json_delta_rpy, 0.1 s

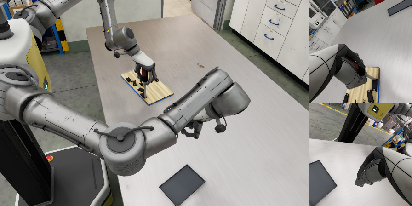R 605 -381 154, 0 0 -100, -71 71 0, 0, tips 19 47 122, 20 56 123, 7 48 69, -11 46 62. L 556 26 121, -1 4 -100, -77 64 4, 20, tips 15 -30 134, 26 -65 135, 6 -66 134, -11 -47 60. Base. Camera 327 -848 794, 22 70 -67, 95 -30 0

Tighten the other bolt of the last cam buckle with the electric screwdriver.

{"left": {"grip": 0.05, "middle": {"middle_x": 0.1, "middle_y": 1.2, "middle_z": -0.2}}}
